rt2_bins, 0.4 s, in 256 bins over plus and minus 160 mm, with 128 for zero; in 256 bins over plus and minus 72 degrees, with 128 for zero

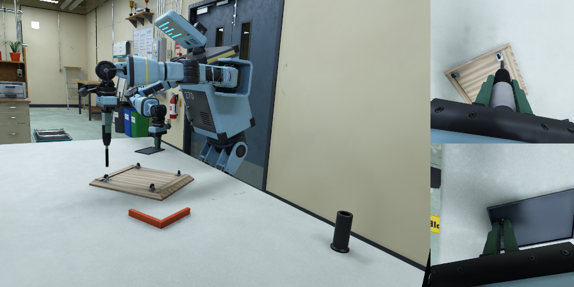R 260 -121 15, 0 0 -100, 86 51 0, 8. L 665 345 214, -1 0 -100, 0 -100 0, 31. Base. Camera 966 1506 419, -55 -81 -20, -83 55 6

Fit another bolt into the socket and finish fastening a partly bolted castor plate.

0 128 128 128 128 128 128 255 128 128 128 128 128 128 254 128 128 128
